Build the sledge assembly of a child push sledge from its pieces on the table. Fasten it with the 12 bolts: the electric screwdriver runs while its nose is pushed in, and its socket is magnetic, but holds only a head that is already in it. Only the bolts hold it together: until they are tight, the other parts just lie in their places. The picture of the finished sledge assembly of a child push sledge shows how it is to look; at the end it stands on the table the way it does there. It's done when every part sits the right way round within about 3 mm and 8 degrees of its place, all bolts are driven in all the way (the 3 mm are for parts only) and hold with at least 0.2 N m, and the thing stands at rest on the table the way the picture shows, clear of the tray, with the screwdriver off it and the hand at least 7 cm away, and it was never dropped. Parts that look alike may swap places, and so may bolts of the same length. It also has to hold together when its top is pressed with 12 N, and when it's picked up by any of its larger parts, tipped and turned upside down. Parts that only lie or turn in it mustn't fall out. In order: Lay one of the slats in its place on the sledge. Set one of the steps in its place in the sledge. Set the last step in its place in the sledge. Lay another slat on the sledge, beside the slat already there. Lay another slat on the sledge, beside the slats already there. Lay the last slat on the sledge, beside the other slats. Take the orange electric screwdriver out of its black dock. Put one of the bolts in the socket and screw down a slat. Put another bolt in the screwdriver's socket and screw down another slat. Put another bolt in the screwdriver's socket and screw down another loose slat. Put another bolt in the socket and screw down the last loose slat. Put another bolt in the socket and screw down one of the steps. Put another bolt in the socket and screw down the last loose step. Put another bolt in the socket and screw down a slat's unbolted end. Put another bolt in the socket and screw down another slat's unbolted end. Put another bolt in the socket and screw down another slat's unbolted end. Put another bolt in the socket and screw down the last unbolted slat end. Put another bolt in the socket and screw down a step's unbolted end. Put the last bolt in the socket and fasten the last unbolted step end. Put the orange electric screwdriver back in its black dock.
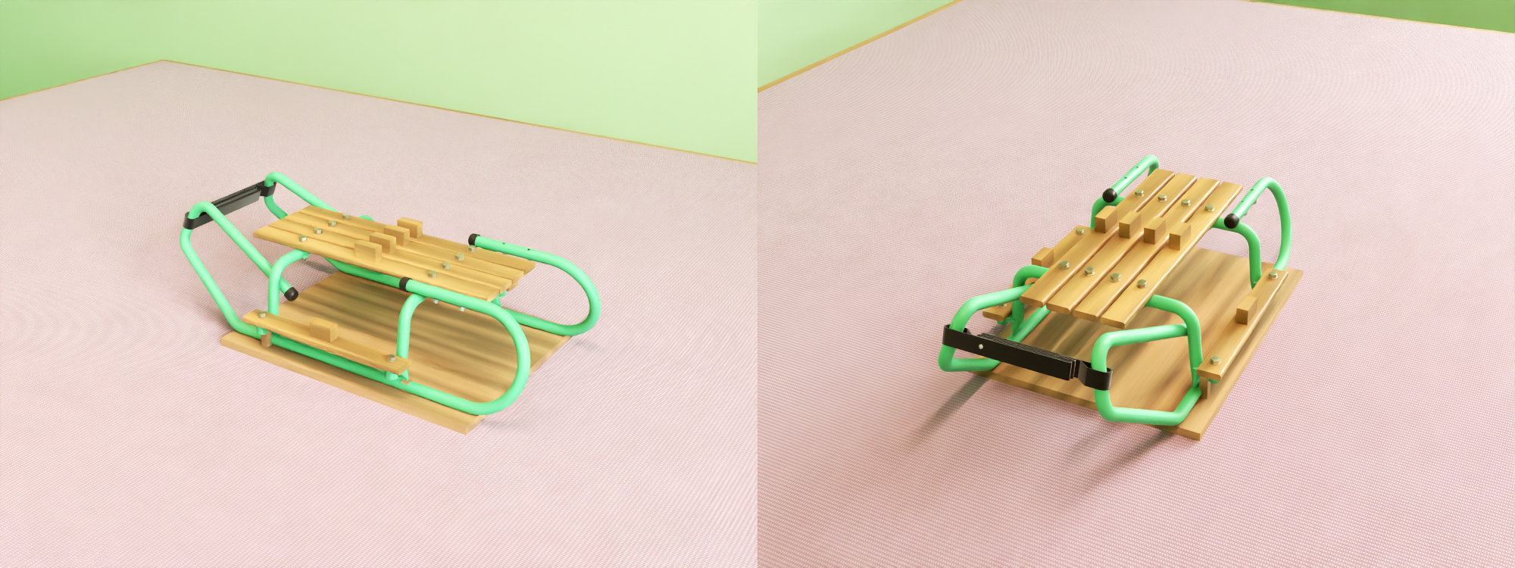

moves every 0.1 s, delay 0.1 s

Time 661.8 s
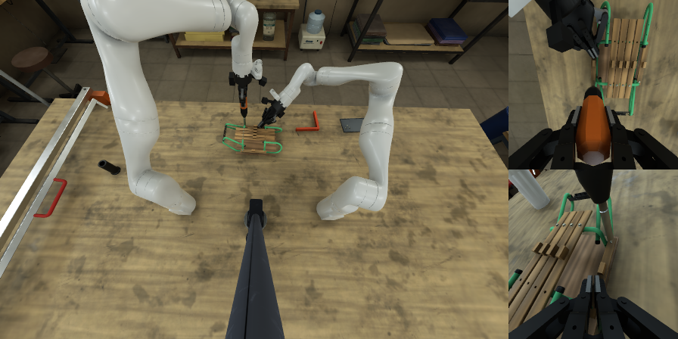C566 R509690402435565459473531591003e617610388 L488649404496600500498500400033e437543353

L500501500
hold
hold
hold
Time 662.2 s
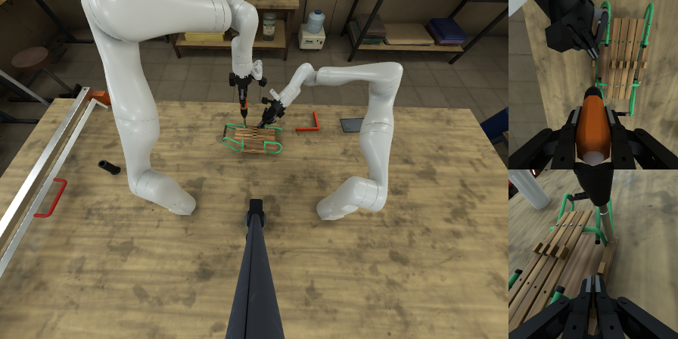C566 R509690402435565459473531591003e617610388 L488650404496600500498500400033e437544353

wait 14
L500500500
hold
L500501500
L500502500
L500502500
